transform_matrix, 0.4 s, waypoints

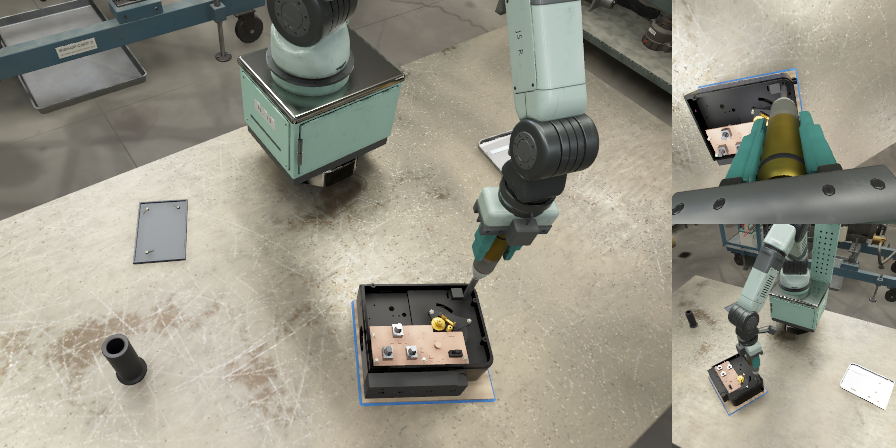R 475 -8 216, -1 3 -100, 52 85 2, 34. Camera 662 -489 829, -46 40 -80, 57 82 8
matrix: -0.852 0.523 -0.010 0.475 0.523 0.852 0.034 -0.008 0.026 0.024 -0.999 0.216; gripper: 0.034

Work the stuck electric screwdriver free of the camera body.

matrix: -0.855 0.519 -0.001 0.475 0.519 0.854 0.032 -0.007 0.018 0.027 -0.999 0.207; gripper: 0.024
